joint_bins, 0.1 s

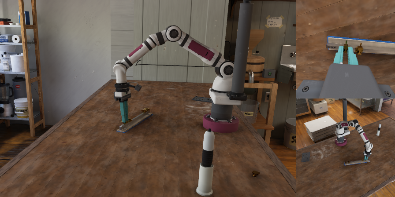R joints -10 53 77 -14 64 10, 461 92 45, -10 3 -99, -34 -94 0, 11. Camera 251 1308 470, 8 -96 -25, -100 -9 2

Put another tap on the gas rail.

127 127 130 128 126 129 1
